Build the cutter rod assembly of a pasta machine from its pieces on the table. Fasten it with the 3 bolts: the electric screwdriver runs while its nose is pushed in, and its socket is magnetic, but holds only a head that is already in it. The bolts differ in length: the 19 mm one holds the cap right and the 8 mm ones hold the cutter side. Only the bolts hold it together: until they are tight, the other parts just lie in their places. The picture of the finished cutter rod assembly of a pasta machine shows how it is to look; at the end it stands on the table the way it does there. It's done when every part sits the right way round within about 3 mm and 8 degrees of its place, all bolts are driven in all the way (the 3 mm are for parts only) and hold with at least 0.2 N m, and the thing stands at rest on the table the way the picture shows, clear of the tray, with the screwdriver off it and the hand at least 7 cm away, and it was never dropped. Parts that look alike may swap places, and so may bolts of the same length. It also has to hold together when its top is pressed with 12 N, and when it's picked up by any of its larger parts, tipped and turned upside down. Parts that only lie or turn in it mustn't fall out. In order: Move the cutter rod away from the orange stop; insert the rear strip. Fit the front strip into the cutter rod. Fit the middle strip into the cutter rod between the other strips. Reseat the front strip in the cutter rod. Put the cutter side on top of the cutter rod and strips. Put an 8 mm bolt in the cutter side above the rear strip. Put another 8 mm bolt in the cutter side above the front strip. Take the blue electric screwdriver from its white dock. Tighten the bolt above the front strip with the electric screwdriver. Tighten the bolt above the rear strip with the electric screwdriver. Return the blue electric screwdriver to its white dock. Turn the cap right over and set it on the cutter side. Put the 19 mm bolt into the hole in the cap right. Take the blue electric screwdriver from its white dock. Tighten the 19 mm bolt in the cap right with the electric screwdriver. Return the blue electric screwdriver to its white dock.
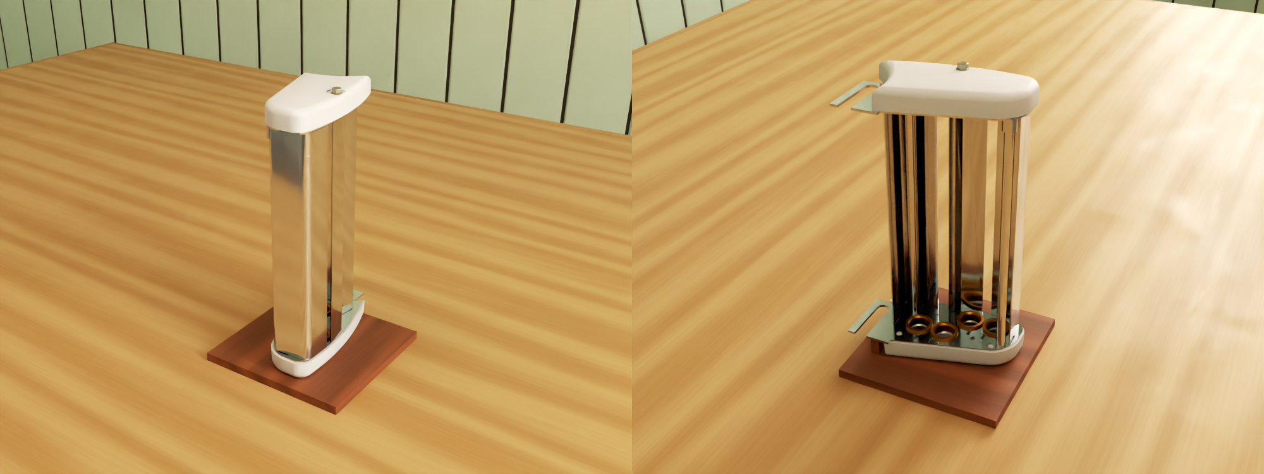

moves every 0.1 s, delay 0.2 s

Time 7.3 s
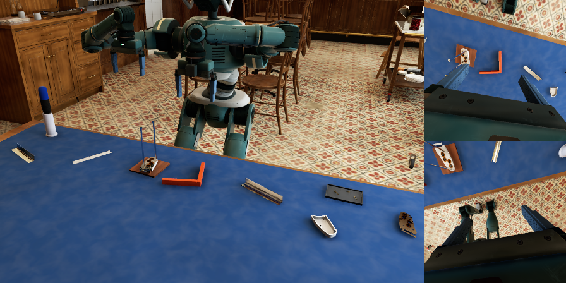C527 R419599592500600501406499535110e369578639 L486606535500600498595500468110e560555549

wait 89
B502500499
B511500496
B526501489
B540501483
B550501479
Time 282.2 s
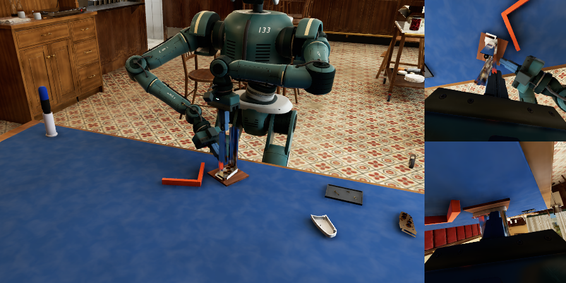C527 R510663531553556436577501564000e425597599 L511632526509600499431507572000e580578509

R501505498 L498505500
hold
hold
hold
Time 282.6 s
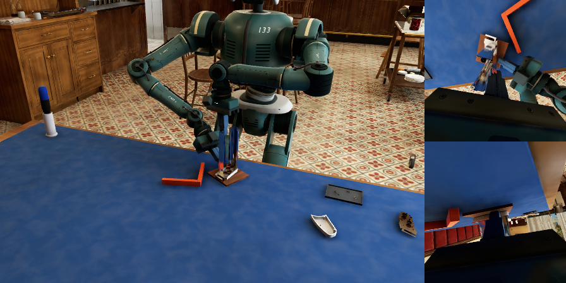C527 R511666530552556436578500563000e426599599 L510634526509600497431508572000e579579509

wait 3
R500502500
R500504500
R500505500
R500506500
R500506501501500500500
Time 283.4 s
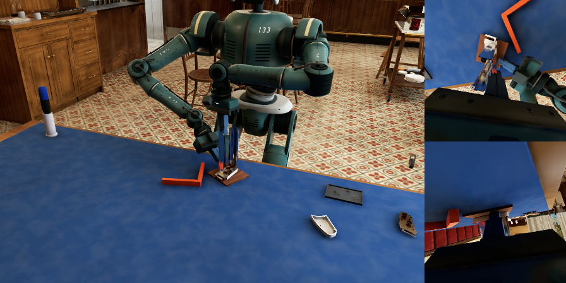C527 R511666529552555435577501563000e426600599 L511634526509600497431508572000e579579509

R499505501
hold
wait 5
Re501497495
hold
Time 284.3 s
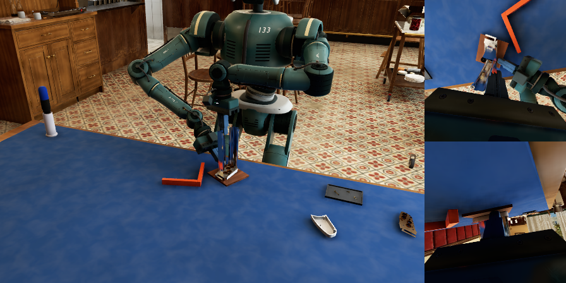C527 R511666529553555435577500563000e427600600 L511634526509600497431508572000e579579509

hold
hold
L501501499
hold
L501502500
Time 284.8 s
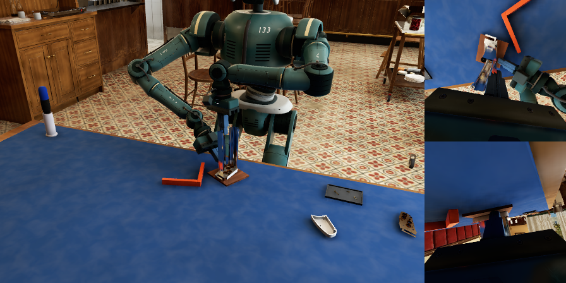C527 R511666529553555435577500563000e426600599 L511634526509600497431508572000e579579509

L500502500
hold
L500501499
L500502500
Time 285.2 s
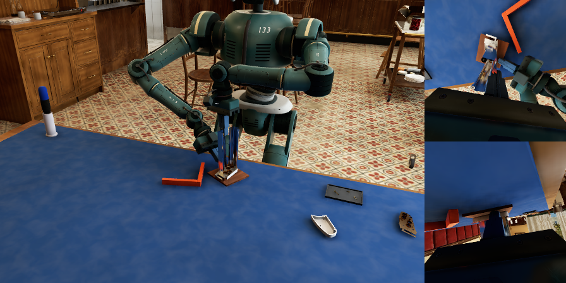C527 R511666529553555435577500563000e426600599 L511635526509600497431508572000e579579509

L500502500
hold
hold
R499506500
hold
R499505501
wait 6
L500502500500500499500
L500502500500500498500
L500502500501500498500
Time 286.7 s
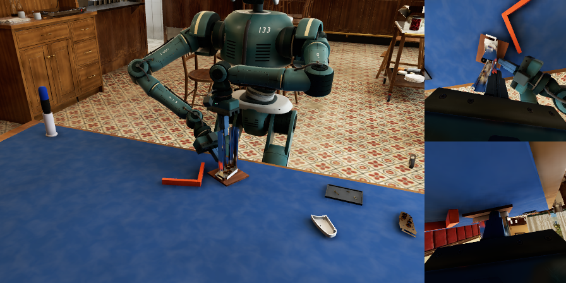C527 R511666529553555435577500563000e426600599 L511635526509600497431508572000e579579509

L501502500501500498500
L501502500501500498500
L501501499501500498500
L501501500501500497500
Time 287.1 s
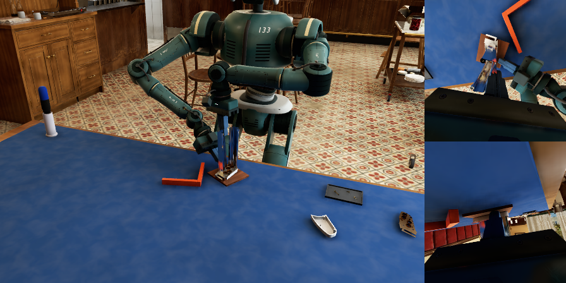C527 R511666529553555435577500563000e426600599 L511635526511599497431510572000e578579509

L502502500501500497500
hold
L502501500501500498500
hold
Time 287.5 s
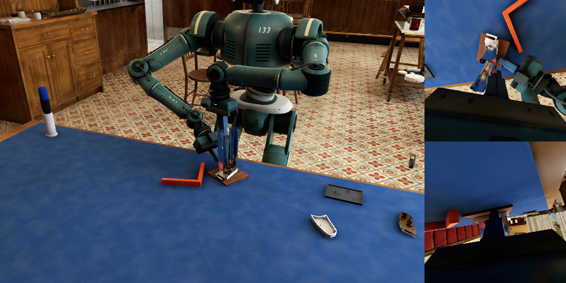C527 R511666529553555435577500563000e426600599 L511635526513599497431511572000e577579509

L501502500501499500500
hold
L500501499501500501500
hold
L500502499500500501500
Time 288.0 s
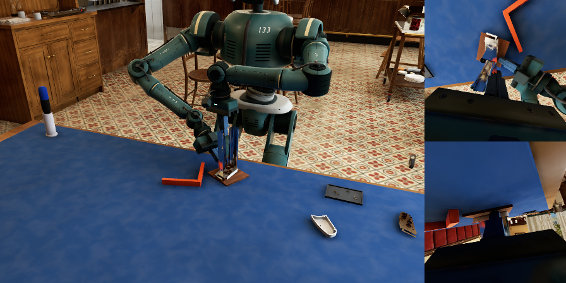C527 R511666529553555435577500563000e426600599 L511635526512599498431510572000e578579509

L499502500499500502500
hold
R499506500 L498501499500500502500
L499501499501500502500
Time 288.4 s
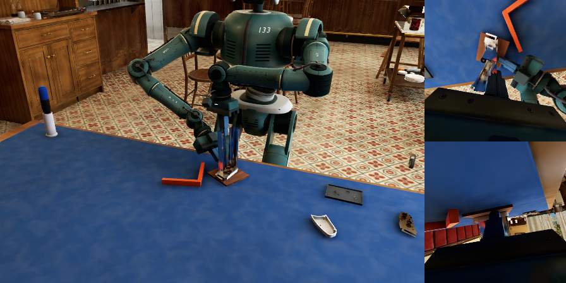C527 R511666529553555435577500563000e426600599 L511635526510599498431509572000e579579509

R499506501 L499501499502500501500
L499501500502500500500
L499501501502500499500
L499501501502500499500
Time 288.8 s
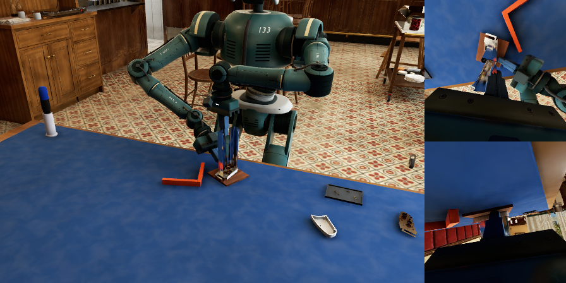C527 R511666529553555435577500563000e426600599 L511635526510599499431508572000e579579509

L500501500502500500500
L500501501
L500501501501500501500
hold
